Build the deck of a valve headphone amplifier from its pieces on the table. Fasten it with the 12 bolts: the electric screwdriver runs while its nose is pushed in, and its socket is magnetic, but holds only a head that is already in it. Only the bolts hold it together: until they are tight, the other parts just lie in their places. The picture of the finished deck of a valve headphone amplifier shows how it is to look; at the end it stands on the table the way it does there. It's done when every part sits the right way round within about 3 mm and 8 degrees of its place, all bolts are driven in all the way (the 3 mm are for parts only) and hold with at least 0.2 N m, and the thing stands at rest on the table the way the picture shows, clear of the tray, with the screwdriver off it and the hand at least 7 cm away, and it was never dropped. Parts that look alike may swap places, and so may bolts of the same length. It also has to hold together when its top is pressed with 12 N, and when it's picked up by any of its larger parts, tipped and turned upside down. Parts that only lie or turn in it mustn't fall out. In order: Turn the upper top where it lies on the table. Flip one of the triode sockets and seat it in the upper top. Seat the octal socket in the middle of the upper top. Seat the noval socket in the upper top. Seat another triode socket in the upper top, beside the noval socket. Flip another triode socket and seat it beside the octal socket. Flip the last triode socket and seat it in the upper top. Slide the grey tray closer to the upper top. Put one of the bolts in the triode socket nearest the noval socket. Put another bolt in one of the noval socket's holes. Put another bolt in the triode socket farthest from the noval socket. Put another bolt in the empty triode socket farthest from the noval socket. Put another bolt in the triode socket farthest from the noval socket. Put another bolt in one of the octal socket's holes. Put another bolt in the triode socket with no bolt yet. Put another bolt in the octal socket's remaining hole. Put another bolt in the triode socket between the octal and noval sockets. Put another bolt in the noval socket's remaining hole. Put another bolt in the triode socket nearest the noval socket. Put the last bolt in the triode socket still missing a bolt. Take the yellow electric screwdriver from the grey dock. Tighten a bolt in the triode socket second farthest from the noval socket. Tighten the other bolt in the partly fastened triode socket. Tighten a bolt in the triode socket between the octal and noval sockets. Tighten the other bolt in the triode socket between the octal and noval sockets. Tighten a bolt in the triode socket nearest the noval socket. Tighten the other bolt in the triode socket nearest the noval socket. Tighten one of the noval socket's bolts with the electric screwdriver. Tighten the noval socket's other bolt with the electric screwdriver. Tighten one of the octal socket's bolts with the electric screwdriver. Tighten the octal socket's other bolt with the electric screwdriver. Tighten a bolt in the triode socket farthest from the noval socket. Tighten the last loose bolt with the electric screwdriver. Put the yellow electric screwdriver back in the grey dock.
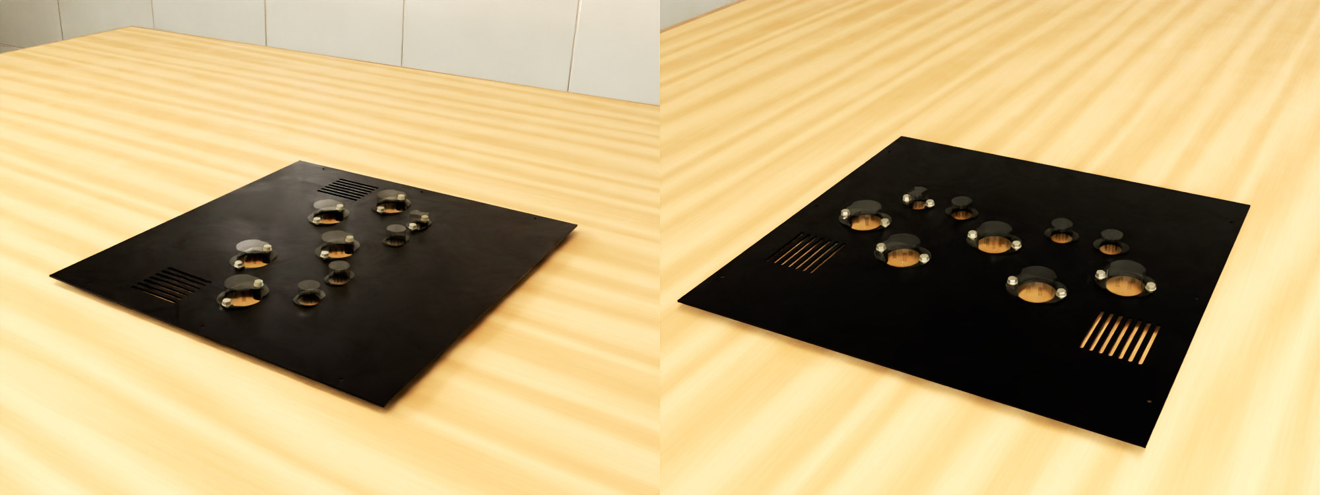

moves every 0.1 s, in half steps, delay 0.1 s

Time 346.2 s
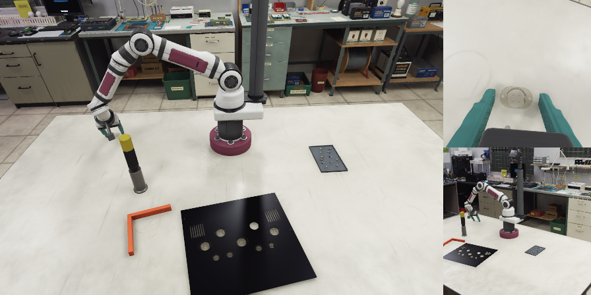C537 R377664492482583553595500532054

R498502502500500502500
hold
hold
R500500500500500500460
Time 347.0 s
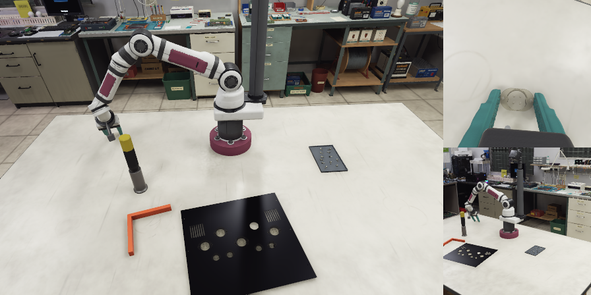C537 R377665492482583553595501532041

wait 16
R500490500
R500472500
R509456491501498494500
R525450474498494482500
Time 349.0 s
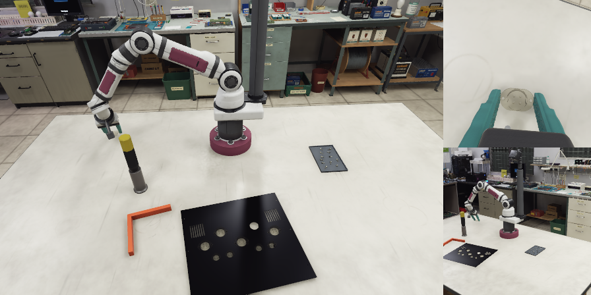C537 R377661492481583553595501532041

R544456456495488469500
R560470441488484459500
R571484430482482454500
R575490427475480449500
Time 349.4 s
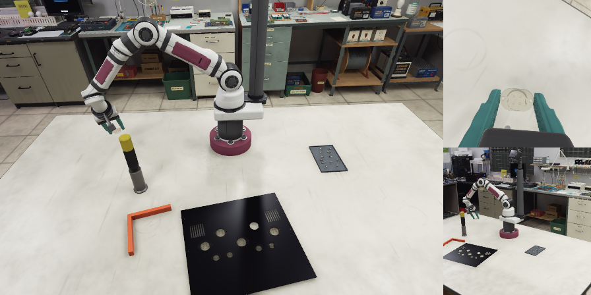C537 R386653483495588547589483542041

R577496425469480449500
R577498425463480450500
R577502425458480452500
R575506427452482453500
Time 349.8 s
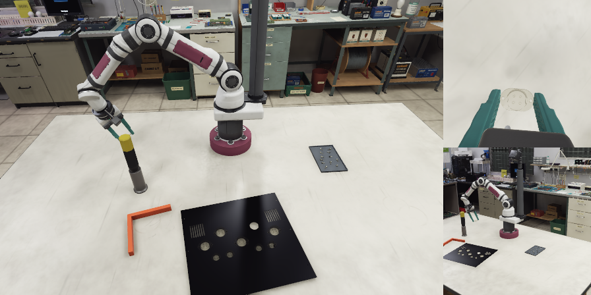C537 R402652468519594528573467560041

R573510429448484453500
R571510430446486457500
R569510432443488460500
R567510434439492462500
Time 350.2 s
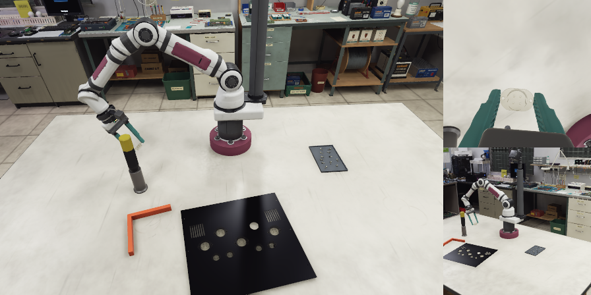C537 R416653453546589500555472579041

R562514438439496464500
R558522441441500468500
R544530456454502476500
R527538474471504485500
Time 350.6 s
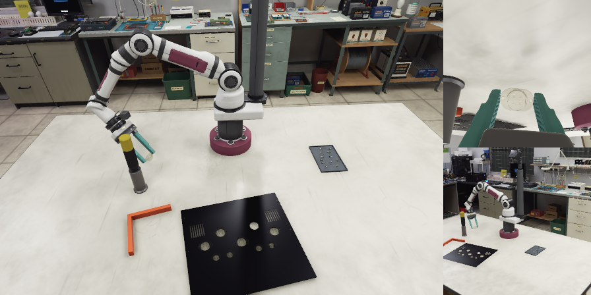C537 R428657441565570469549494587041

R513536487487502493500
R505526494
R500514500
R500508500
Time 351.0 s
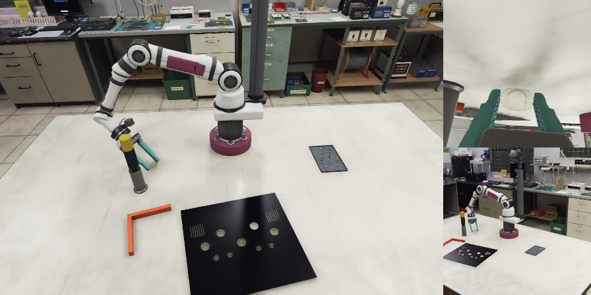C537 R430663439568563462549499587041

R500504500
hold
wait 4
R500500500498500500514
R500500500498500500511
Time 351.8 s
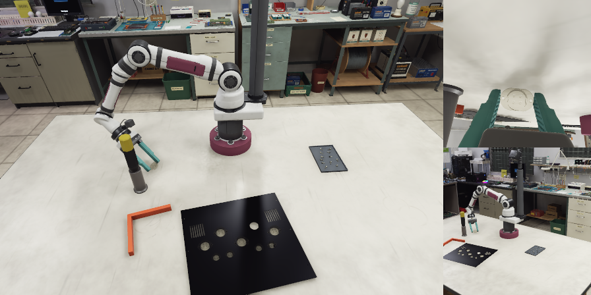C537 R430664439567563462549499587041

hold
hold
hold
hold
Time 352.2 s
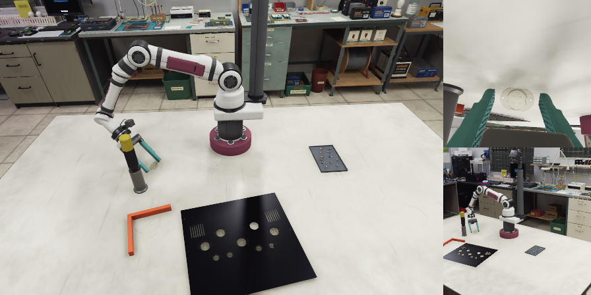C537 R430664439568563462549500587052

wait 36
R496490502
R492472503
R487448507502500500484
R487424511502498500500
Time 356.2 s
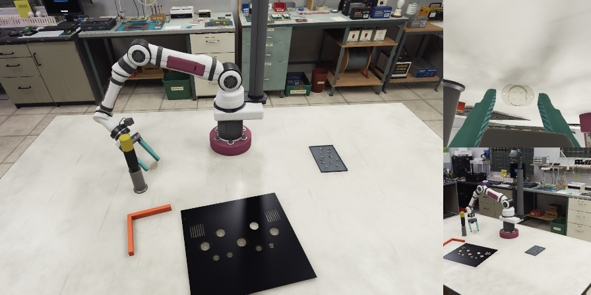C537 R430661439567563462549500587052

R496410518505484507500
R513406529513466515500
R530414539518450520500
R538430542520440522500
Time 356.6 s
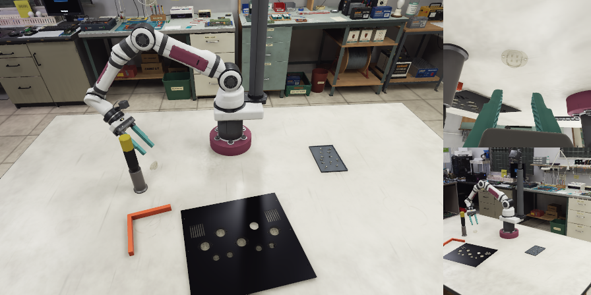C537 R429644443567569472540499592036

R540442542522436522500
R542448542522434520500
R541452538521432516500
R535460533519432514500
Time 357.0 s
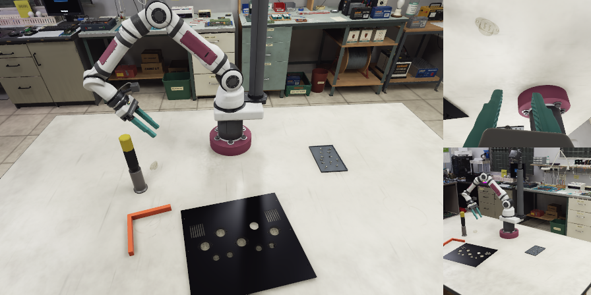C537 R437632451557581509500488599036

R528470527519430512500
R524478520519430508500
R519484512520430504500
R514490505518432502500
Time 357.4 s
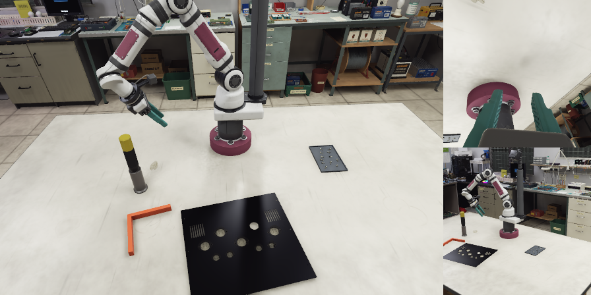C537 R443625457536583543456474586036

R510496501518432500500
R508500497520432498500
R505504490520432496500
R501508486520434496500
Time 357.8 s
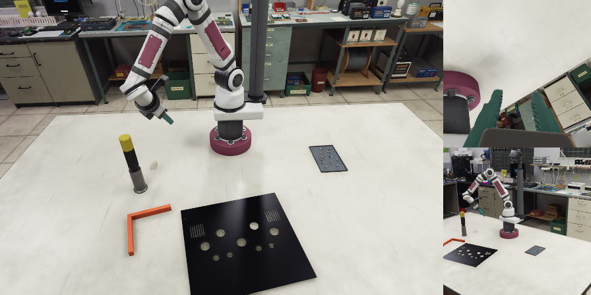C537 R446624458508575565422464551036

R498514484521436494500
R494518479523436492500
R490522475525436490500
R489524471525436490500
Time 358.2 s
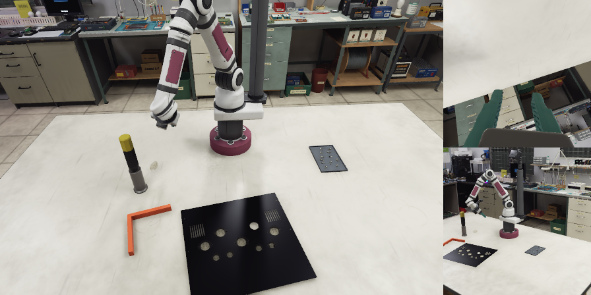C537 R445626455478564573407463504036

R489530467525436488500
R488534461527438489500
R486542456527438487500
R484550454527438487500
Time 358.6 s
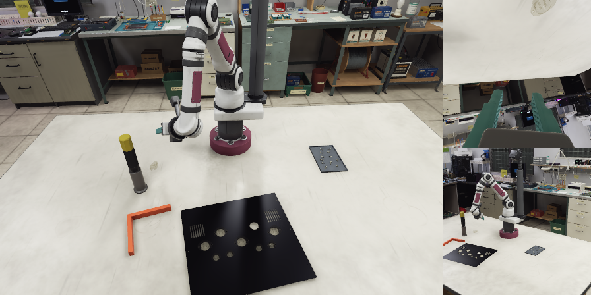C537 R443632448449553568414474456036

R482560454527440487500
R480574454523444486500
R482582462517454486500
R484576476509470489500
